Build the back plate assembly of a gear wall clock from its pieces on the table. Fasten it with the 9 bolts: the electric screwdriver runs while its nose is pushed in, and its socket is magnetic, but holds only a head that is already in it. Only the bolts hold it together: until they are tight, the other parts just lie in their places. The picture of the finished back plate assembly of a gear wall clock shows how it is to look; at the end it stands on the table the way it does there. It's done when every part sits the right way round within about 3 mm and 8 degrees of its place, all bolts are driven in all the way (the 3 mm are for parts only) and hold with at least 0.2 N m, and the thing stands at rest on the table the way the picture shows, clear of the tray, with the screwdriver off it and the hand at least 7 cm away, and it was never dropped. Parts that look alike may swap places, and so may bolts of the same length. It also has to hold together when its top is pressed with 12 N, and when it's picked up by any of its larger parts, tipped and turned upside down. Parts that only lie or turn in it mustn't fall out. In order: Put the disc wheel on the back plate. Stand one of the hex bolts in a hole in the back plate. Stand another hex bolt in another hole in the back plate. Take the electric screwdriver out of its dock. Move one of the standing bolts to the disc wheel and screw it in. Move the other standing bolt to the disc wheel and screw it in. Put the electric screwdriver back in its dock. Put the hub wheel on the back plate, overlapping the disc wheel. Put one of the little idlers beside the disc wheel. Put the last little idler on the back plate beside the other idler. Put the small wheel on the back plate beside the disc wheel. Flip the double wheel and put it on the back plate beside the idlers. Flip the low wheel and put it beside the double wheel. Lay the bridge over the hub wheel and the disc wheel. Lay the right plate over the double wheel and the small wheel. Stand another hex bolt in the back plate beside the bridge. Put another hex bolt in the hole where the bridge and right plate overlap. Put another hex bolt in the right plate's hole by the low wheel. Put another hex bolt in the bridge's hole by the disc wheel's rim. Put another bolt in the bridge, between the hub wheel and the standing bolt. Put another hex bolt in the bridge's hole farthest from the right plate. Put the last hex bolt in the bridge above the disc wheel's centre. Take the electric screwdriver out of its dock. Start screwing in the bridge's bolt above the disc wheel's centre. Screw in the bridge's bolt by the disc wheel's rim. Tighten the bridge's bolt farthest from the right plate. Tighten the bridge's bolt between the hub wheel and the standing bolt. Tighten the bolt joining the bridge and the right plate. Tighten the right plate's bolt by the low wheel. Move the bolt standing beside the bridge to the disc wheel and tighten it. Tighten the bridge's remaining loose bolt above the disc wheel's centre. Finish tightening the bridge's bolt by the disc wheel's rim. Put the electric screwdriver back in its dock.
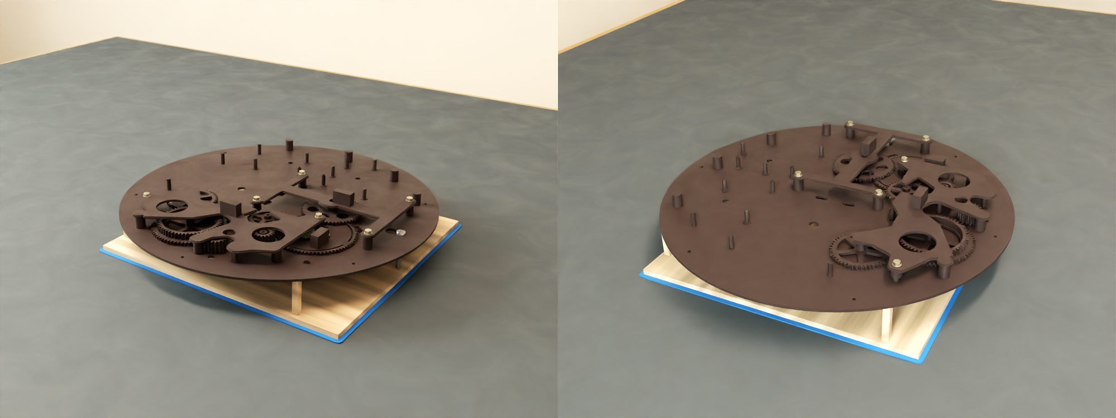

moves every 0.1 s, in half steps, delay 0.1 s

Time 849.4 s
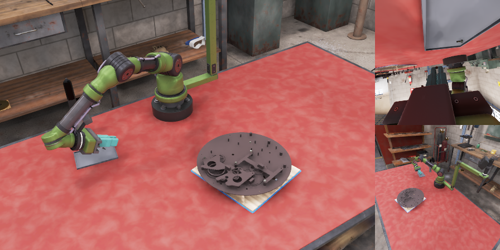C537 R430710518560548564427500568006e443640523

R585460492502426499500
R586476491502424499500
R586488486500424500500
R587496481500426500500
R587498476500426500500
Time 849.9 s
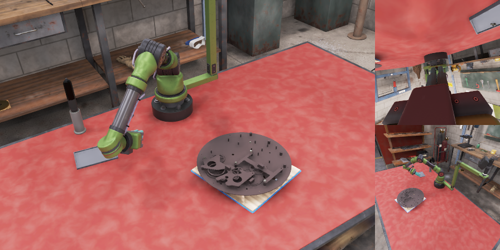C537 R451705515508548588400500510006e470632522

R584500476502428499500
R585502473500432500500
R584502471500446500500
R586500472500460500500
R595498474499478498500
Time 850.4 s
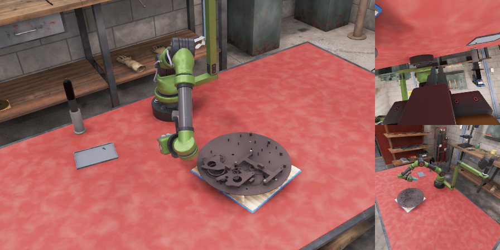C537 R475705507460547578411500454006e491633525

R600498475495490496500
R599504478486498492500
R599510478477500486500
R601512472465502477500
R603510469454502472500
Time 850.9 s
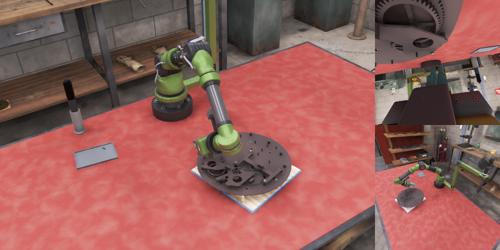C537 R502707500462564567413500450006e500636527

R607510468448502469500
R612510468445502468500
R614506467444502467500
R614504467444502467500
R614502467444502467500e515464550
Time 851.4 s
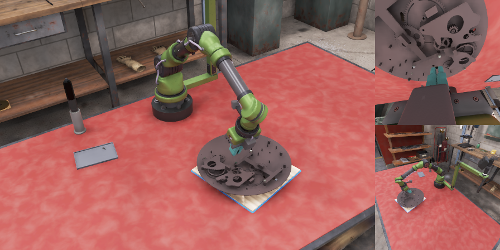C537 R533709491485596526413500450006e504625538

R611500466447502467500
R600498463450502470500
R585500466455500474500
R562510475466500479500
R538520486477502486500
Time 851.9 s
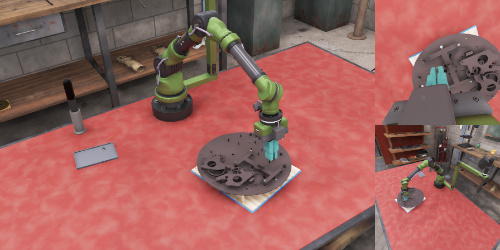C537 R558709483510598484413500450006e508621547

R518524491489502493500
R505520497
R499512498
hold
hold
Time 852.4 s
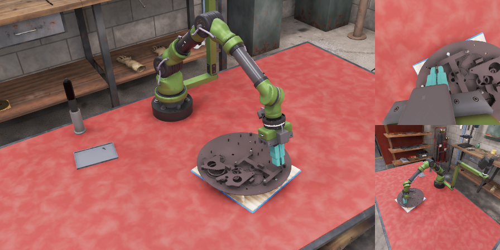C537 R560713482513597479413501451006e510622547

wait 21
R502502499
R506506499
hold
R502502499
hold
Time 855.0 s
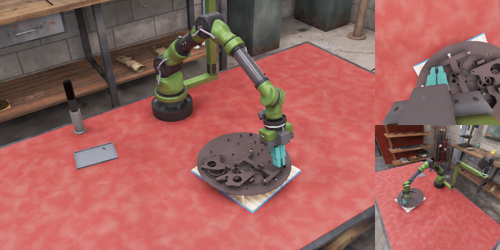C537 R561714481513597479413501451006e510623547

hold
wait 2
R500504500
R500506500
R500506500
hold
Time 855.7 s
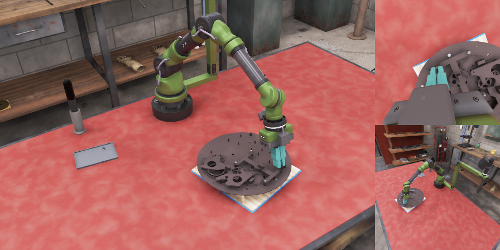C537 R561715481513597479413501451006e510623547

hold
hold
hold
hold
hold
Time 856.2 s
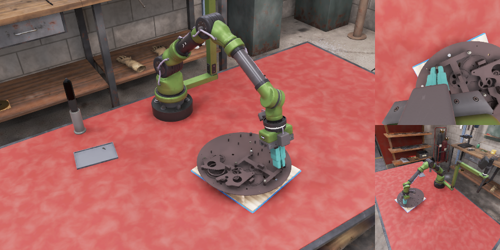C537 R561715481513597479413501451006e511623547

R500502500
R498504501500500500514
R498504501500500500511
hold
hold
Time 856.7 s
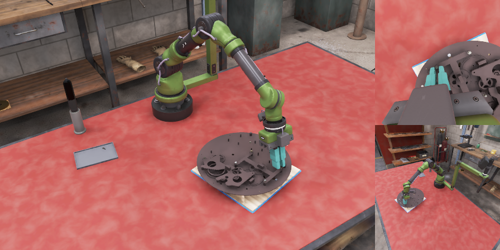C537 R561716481513597479413501451020e511623546

hold
hold
hold
hold
hold
